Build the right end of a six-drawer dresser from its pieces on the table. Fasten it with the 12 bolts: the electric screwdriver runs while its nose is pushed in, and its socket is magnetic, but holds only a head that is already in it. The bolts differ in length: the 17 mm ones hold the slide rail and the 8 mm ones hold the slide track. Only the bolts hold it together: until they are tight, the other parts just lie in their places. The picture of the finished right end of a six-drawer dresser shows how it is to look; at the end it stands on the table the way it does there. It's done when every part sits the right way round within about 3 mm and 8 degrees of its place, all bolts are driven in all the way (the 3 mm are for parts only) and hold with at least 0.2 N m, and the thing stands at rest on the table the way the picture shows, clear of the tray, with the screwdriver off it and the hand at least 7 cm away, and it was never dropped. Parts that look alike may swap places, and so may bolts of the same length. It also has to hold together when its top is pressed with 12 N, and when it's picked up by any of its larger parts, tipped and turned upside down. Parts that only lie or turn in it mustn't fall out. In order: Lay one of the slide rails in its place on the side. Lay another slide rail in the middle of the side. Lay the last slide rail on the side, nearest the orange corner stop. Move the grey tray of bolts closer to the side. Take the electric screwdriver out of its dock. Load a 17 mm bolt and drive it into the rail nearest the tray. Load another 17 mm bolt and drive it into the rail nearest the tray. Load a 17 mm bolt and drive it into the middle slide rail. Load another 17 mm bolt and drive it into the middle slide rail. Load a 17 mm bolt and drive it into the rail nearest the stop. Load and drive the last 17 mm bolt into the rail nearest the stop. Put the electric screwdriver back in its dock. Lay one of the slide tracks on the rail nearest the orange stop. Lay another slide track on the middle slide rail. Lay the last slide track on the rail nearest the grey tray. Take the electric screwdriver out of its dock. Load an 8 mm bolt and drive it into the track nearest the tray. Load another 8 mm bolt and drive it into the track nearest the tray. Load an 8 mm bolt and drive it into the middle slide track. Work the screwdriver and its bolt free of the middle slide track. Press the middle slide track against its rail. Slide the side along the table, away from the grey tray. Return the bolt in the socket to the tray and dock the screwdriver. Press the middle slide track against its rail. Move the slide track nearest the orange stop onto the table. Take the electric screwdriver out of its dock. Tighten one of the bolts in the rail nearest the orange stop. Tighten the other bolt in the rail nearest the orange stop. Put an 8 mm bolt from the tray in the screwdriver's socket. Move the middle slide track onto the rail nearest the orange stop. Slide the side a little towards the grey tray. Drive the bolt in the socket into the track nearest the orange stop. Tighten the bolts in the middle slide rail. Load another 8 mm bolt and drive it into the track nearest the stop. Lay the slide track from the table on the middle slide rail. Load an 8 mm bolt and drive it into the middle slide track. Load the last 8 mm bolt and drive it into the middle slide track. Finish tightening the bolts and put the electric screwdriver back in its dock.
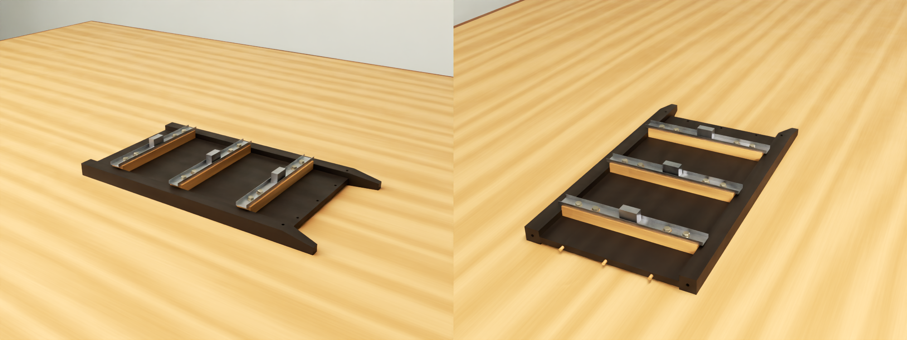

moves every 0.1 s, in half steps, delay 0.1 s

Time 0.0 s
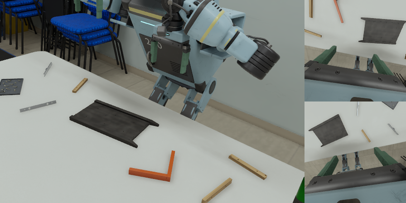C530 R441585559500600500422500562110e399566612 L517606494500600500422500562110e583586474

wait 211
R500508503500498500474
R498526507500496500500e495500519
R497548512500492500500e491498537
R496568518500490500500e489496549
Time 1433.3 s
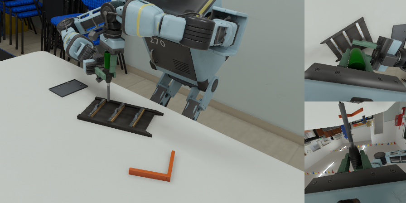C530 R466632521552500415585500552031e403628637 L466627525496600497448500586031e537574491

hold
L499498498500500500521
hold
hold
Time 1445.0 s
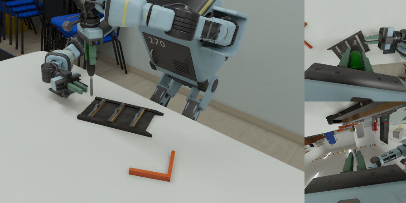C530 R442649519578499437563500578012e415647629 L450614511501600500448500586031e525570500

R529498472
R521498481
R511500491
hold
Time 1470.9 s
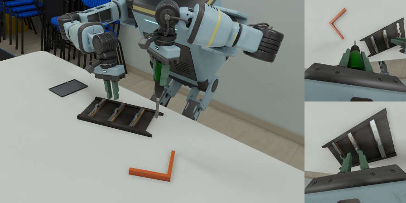C530 R471654519513599491413516547022e418607586 L511613477499600499448500586031e587576481

R518532504511476517500
R504536502
R498524501
hold
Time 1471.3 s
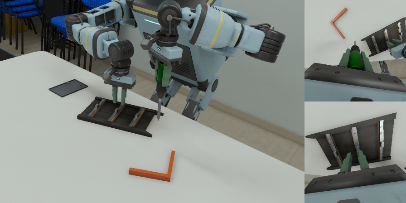C530 R476660520499600501404499529022e426605578 L512613477499600499448500586031e588576481

L500498500
hold
hold
hold
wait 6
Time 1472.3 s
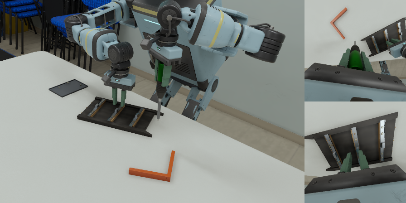C530 R475661520500600501404500529022e426606578 L512613477499600499448500586031e587576481

hold
hold
hold
hold
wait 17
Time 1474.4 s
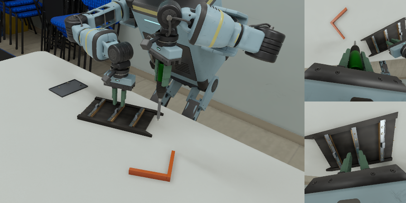C530 R475661520500600501404500529022e426606578 L512613477499600499448500586031e587576481

hold
hold
hold
hold
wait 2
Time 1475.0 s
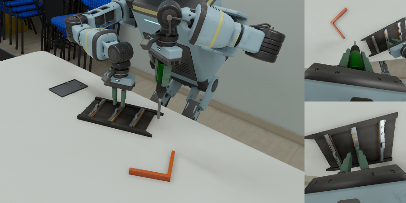C530 R475661520500600501404500529022e426606578 L512613477499600499448500586031e587576481

hold
hold
hold
hold
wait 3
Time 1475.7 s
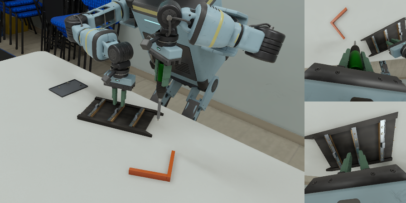C530 R475661520500600501404500529022e426606578 L512613477499600499448500586031e587576481

hold
hold
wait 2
R500500500500500500504
R495500494502500506500 L509498493
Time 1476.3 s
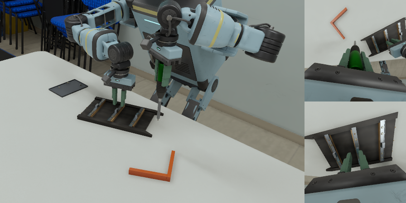C530 R475661520500600501404500529022e426606578 L512613477499600499448500586031e587576481

R488502484506500518500 L524496479e524498504
R484502470509500528500 L544496463
R481504456510500535500 L560496450
R481506456509500534500 L568498441
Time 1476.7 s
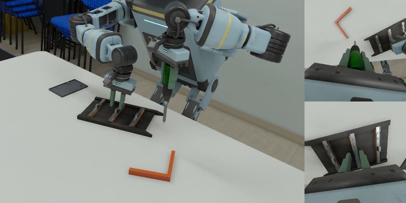C530 R473662515485599506406484529026e431604574 L518613471499600499448500586031e592576482

R483512465508500529500 L570500440
R487518480505500519500 L560498450e543506512
R494522492502500509500e519504492 L547498463
R497518500 L528498478
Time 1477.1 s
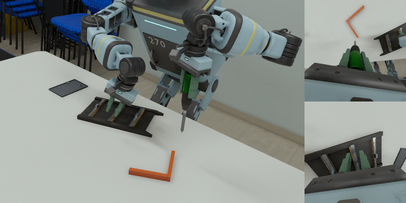C530 R470665509468594511410466528026e444602566 L532613460498600499448500586031e602579484

L511498491
L502500499
R500500500
hold
hold
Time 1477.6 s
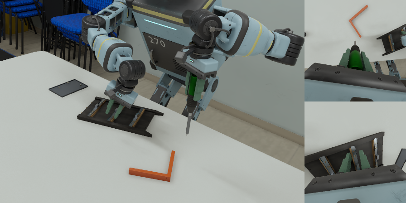C530 R469667509467594511410466528026e445603566 L535613458499600499448500586031e605579485

hold
hold
hold
hold
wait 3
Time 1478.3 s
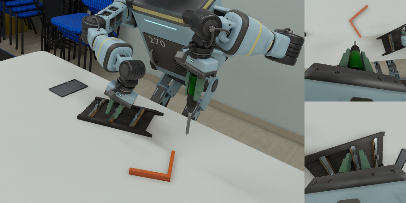C530 R469667509467594511410466528026e445603566 L535613458499600499448500586031e605579485

hold
hold
hold
hold
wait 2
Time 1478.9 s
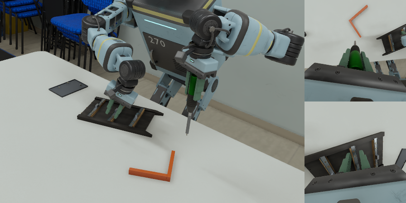C530 R469667509467594511410466528026e445603566 L535613458499600499448500586031e605579485

hold
hold
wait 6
R500502500
R502506499
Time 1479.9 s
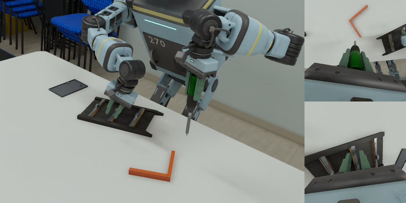C530 R469667509467594511410466528026e445603566 L535613458499600499448500586031e605579485

R503510498
R502508499
R500504500
R500502500
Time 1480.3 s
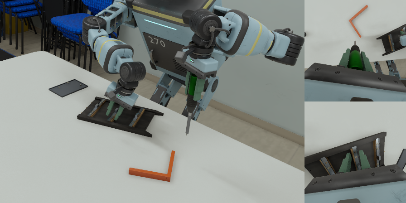C530 R470668509467594511410466528026e445603566 L535613458499600499448500586031e605579485

hold
hold
hold
hold
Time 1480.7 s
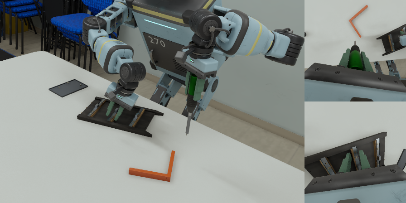C530 R470669509467594511410466528026e445604566 L535613458499600499448500586031e605579485

hold
hold
hold
hold
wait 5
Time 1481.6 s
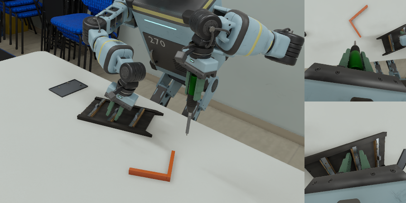C530 R470669509467594511410466528026e445604566 L535613458499600499448500586031e605579485

hold
R498504501
R498508501
R498510501
R500512500
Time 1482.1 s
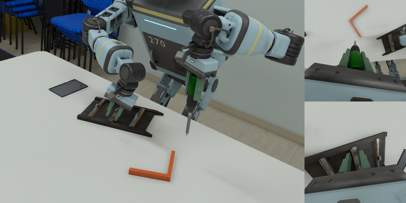C530 R470669509467594511410466528026e445604566 L535613458499600499448500586031e605579485

R500512500
R500510500
R500500500
hold
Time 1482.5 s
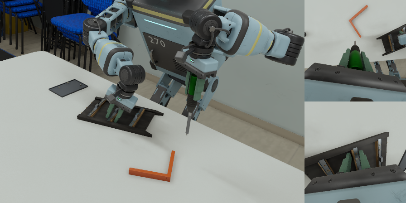C530 R470671509467594511410466528025e446605566 L535613458499600499448500586031e605579485

hold
hold
hold
hold
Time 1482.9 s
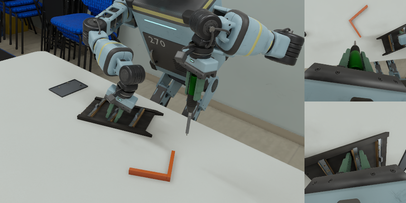C530 R470671509467594511410466528026e446605566 L535613458499600499448500586031e605579485

hold
hold
hold
hold
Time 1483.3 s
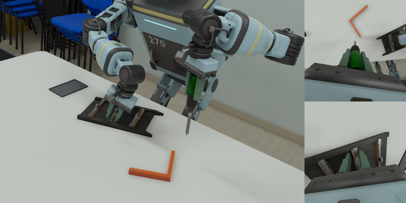C530 R470671509467594511410466528026e446605566 L535613458499600499448500586031e605579485

hold
hold
hold
hold
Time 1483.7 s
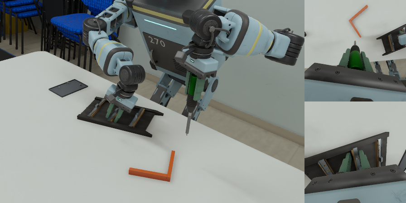C530 R470671509467594511410466528026e446605566 L535613458499600499448500586031e605579485

hold
hold
hold
hold
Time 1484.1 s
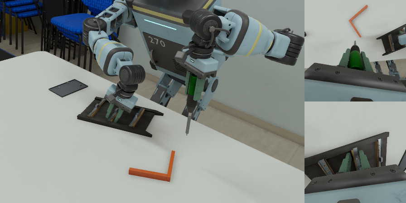C530 R470671509467594511410466528026e446605566 L535613458499600499448500586031e605579485

hold
hold
hold
hold
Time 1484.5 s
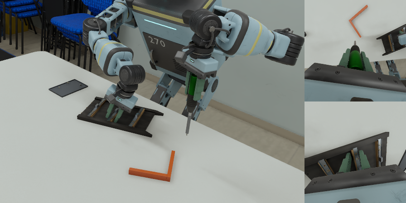C530 R470671509467594511410466528026e446605566 L535613458499600499448500586031e605579485

hold
hold
hold
hold
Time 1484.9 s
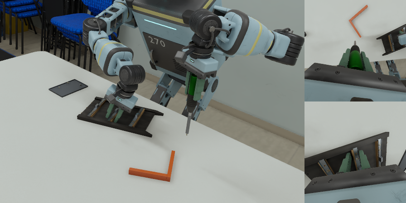C530 R470671509467594511410466528026e446605566 L535613458499600499448500586031e605579485

hold
hold
hold
R500500500500500500497
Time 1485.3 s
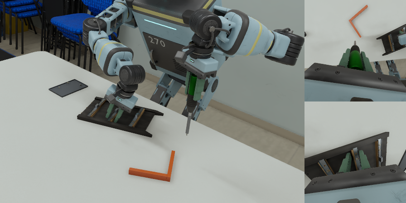C530 R470671509467594511410466528026e446605566 L535613458499600499448500586031e605579485

hold
hold
R501500502500500500497
hold
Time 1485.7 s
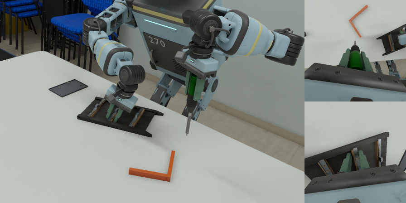C530 R470671509467594511410466528023e446605566 L535613458499600499448500586031e605579485

R500500500500500500497
hold
hold
hold
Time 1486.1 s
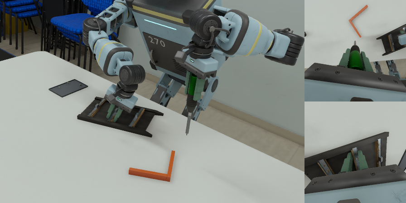C530 R470671509467594511410466528018e446605566 L535613458499600499448500586031e605579485

hold
hold
hold
hold
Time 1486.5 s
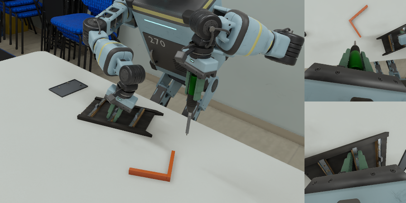C530 R470671509467594511410466528018e446605566 L535613458499600499448500586031e605579485

hold
hold
hold
hold
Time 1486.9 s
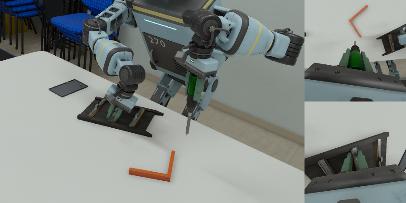C530 R470671509467594511410466528018e446605566 L535613458499600499448500586031e605579485

hold
hold
hold
hold
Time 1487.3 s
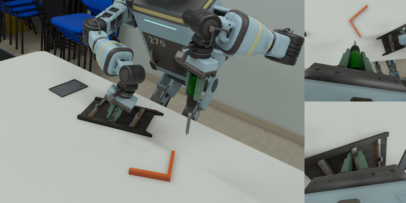C530 R470671509467594511410466528018e446605566 L535613458499600499448500586031e605579485

hold
hold
hold
hold
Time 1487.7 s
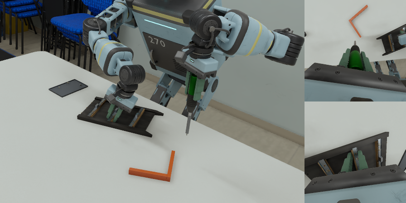C530 R470671509467594511410466528018e446605566 L535613458499600499448500586031e605579485

hold
hold
hold
hold
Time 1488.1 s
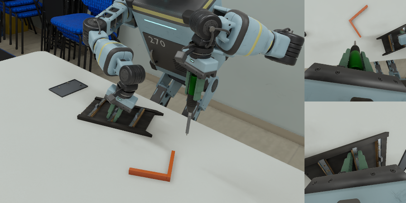C530 R470671509467594511410466528018e446605566 L535613458499600499448500586031e605579485

hold
hold
hold
hold
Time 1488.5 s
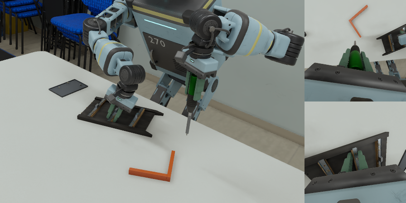C530 R470671509467594511410466528018e446605566 L535613458499600499448500586031e605579485

hold
hold
hold
hold
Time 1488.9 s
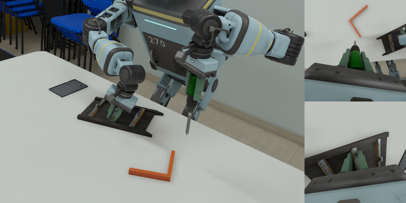C530 R470671509467594511410466528018e446605566 L535613458499600499448500586031e605579485

hold
hold
hold
hold
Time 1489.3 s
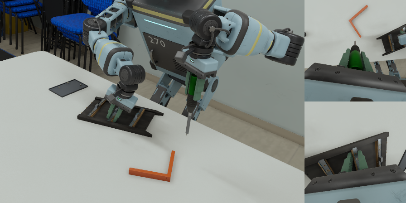C530 R470671509467594511410466528018e446605566 L535613458499600499448500586031e605579485

hold
hold
hold
hold
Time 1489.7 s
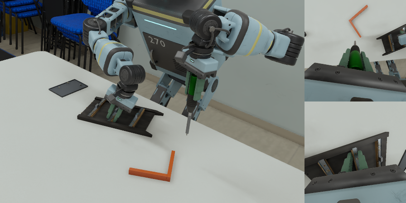C530 R470671509467594511410466528018e446605566 L535613458499600499448500586031e605579485

hold
hold
hold
hold
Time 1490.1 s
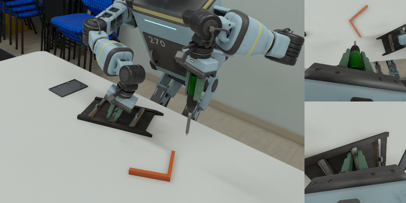C530 R470671509467594511410466528018e446605566 L535613458499600499448500586031e605579485

hold
hold
hold
hold
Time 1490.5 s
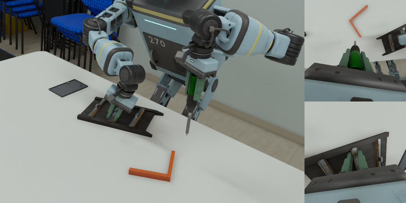C530 R470671509467594511410466528018e446605566 L535613458499600499448500586031e605579485

hold
hold
hold
hold
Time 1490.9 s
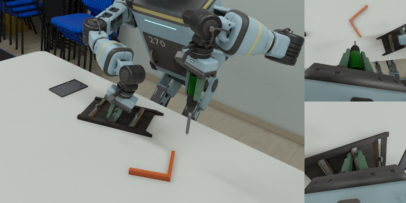C530 R470671509467594511410466528018e446605566 L535613458499600499448500586031e605579485

hold
hold
hold
hold
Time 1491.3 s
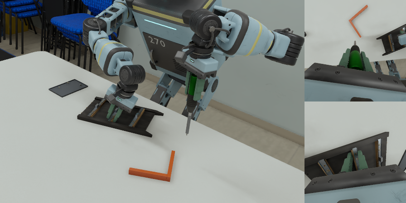C530 R470671509467594511410466528018e446605566 L535613458499600499448500586031e605579485

hold
hold
hold
hold
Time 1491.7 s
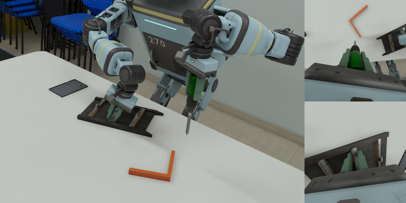C530 R470671509467594511410466528018e446605566 L535613458499600499448500586031e605579485

hold
hold
hold
hold
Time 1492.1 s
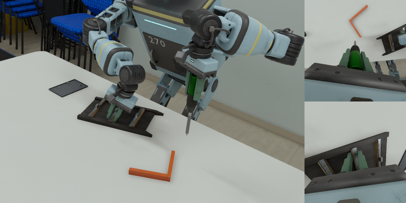C530 R470671509467594511410466528018e446605566 L535613458499600499448500586031e605579485

hold
hold
hold
hold
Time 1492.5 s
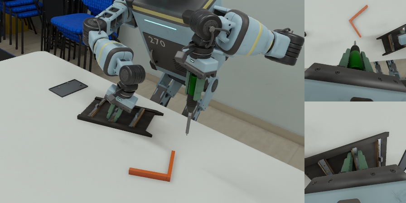C530 R470671509467594511410466528018e446605566 L535613458499600499448500586031e605579485

hold
hold
hold
hold
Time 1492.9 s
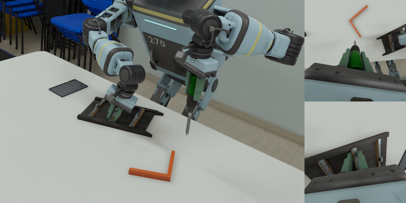C530 R470671509467594511410466528018e446605566 L535613458499600499448500586031e605579485

hold
hold
hold
hold
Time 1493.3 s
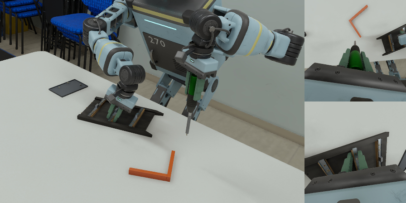C530 R470671509467594511410466528018e446605566 L535613458499600499448500586031e605579485

hold
hold
hold
hold
